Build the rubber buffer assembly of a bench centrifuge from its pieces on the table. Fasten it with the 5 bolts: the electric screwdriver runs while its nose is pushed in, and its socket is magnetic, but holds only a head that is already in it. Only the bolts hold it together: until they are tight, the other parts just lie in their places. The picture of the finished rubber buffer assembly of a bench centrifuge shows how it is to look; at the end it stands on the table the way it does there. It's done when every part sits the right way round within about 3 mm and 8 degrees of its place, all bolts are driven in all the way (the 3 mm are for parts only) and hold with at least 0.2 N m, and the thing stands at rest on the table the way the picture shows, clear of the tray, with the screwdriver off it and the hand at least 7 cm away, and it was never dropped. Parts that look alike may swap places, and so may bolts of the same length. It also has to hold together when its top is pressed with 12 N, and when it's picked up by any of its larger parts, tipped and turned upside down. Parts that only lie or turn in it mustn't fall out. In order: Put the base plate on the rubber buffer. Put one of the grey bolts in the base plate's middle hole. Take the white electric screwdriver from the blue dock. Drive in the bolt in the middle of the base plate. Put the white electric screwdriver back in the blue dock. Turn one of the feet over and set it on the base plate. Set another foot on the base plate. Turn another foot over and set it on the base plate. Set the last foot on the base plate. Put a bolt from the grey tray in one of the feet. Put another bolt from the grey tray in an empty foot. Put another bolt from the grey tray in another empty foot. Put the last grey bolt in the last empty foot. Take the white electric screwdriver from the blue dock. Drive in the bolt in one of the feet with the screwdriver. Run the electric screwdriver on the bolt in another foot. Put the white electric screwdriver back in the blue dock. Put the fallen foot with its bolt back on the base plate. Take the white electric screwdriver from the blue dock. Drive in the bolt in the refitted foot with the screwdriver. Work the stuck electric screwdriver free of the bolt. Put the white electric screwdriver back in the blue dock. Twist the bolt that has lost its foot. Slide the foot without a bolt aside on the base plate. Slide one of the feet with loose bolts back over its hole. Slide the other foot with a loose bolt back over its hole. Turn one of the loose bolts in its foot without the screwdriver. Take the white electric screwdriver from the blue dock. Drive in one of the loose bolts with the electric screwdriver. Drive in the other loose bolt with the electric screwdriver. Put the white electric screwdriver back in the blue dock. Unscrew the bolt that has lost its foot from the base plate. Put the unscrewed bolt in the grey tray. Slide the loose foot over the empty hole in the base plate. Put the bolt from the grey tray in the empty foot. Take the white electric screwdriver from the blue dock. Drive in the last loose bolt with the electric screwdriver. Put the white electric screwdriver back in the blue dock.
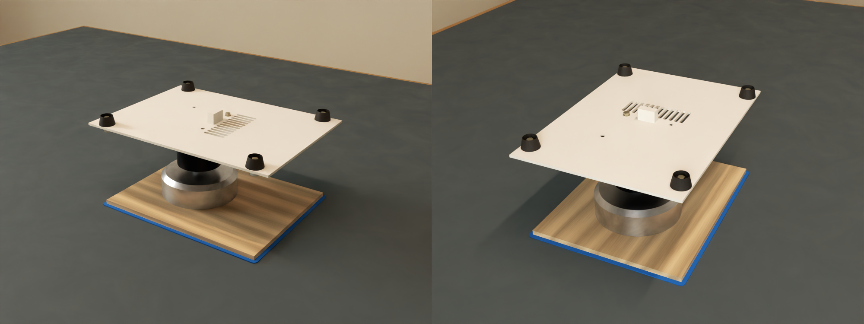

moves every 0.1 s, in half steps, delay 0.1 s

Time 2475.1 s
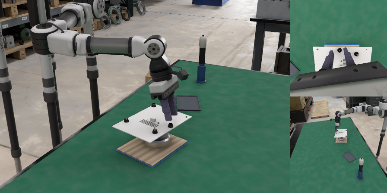C524 R518638514523597489454500411031e417580542

R500524497
R500526497
R500524500
R502520501
R501512498
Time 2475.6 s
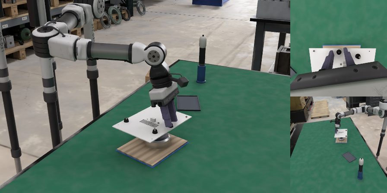C524 R518643514523597489454500411031e417583543

R501508498
hold
hold
R498500499498500499496
hold
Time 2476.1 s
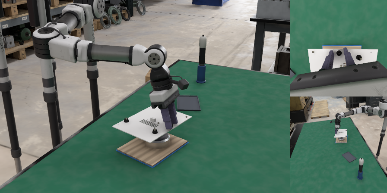C524 R518644513523597488454500411031e417583543

hold
hold
R502500501500500500496
R500500500500500500496
R500498500500498500496
